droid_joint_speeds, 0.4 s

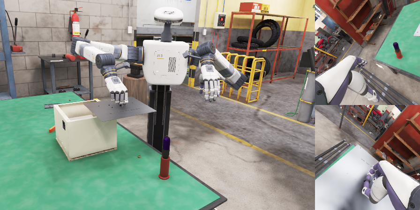R joints 110 58 -113 94 100 -44 4, 622 -267 269, 2 5 -100, 86 51 4, 0, tips 19 35 107, 19 52 109, 7 45 62, -10 43 56, -22 41 51. L joints 74 27 -50 99 45 -103 50, 614 117 333, 0 0 -100, -100 0 0, 96, tips 15 12 123, 21 -106 124, 4 -106 125, -13 -107 122, -28 -104 102. Torso joints 687. Base. Camera 1709 -232 655, -94 11 -32, 10 99 5

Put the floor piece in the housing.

[-0.14, 0.26, 0.22, -0.06, 0.49, -0.26, -0.99, 0.99, 0.000, 0.000, 0.000, 0.000, 0.000, 0.000, 0.000, 0.000, 0.000, 0.000, 0.000, 0.000, 0.000, 0.000, 0.000, 0.00, 0.00, 0.00, 0.00, 0.00, 0.00, 0.00, 0.00, 0.000, 0.000, 0.000, 0.000, 0.000, 0.000, 0.000, 0.000, 0.000, 0.000, 0.000, 0.000, 0.000, 0.000, 0.000, -0.001, 0.000, 0.000, 0.000]
